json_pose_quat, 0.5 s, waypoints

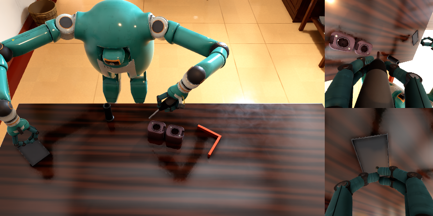R 567 -368 830, 8 16 -98, -67 73 7, 0, tips 0 -8 129, 12 6 131, -12 7 131. L 478 257 1003, -2 -54 -84, 12 -84 53, 24, tips 0 20 145, 12 -19 147, -12 -23 147. Base. Camera 1255 255 1935, -64 0 -77, -1 100 1
{"right": {"position": [0.567, -0.368, 0.830], "rotation": [0.065, -0.359, 0.929, 0.062], "gripper": 0.000, "thumb": [0.000, -0.008, 0.129], "index": [0.012, 0.006, 0.131], "middle": [-0.012, 0.007, 0.131]}, "left": {"position": [0.478, 0.257, 1.003], "rotation": [0.279, 0.958, 0.057, -0.028], "gripper": 0.024, "thumb": [0.000, 0.020, 0.145], "index": [0.012, -0.019, 0.147], "middle": [-0.012, -0.023, 0.147]}, "base": [0.000, 0.000, 0.000]}

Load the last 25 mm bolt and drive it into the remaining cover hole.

{"right": {"position": [0.552, -0.318, 0.851], "rotation": [0.137, -0.675, 0.720, 0.092], "thumb": [0.000, -0.005, 0.127], "index": [0.012, 0.004, 0.130], "middle": [-0.012, 0.003, 0.129]}, "left": {"position": [0.489, 0.192, 1.014], "rotation": [0.305, 0.951, 0.045, -0.028], "gripper": 0.008, "thumb": [0.000, 0.002, 0.137], "index": [0.012, -0.003, 0.141], "middle": [-0.012, -0.006, 0.141]}}
